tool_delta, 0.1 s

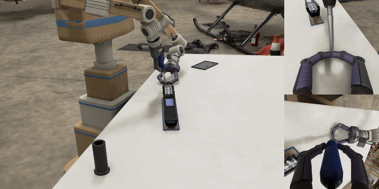R 65 437 1460, 18 86 47, 32 -50 80, 26, tips 0 -22 146, 0 21 146. L 90 553 1518, -32 50 -80, -93 0 37, 0, tips 0 6 130, 0 -5 130. Base. Camera 558, -2 37 93, 100 6 0

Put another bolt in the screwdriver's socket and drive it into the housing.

R500500500500500500485t500517493i500477490 Lt500498498i500505497
